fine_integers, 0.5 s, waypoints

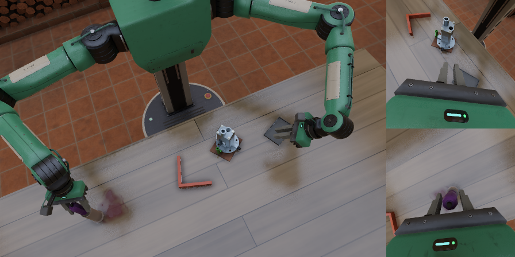R 551 -523 159, 34 -9 -94, -25 -97 0, 44. L 584 216 158, -49 -52 -70, -73 69 0, 15. Camera 897 -158 1062, -45 10 -88, 39 92 -9
55057,-52267,15943,30203,-3901,5447,4397,58431,21634,15847,9458,-21933,3973,1464

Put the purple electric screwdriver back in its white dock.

55133,-52459,18270,30208,-3898,5458,4397,58433,21628,15854,9453,-21932,3982,1465
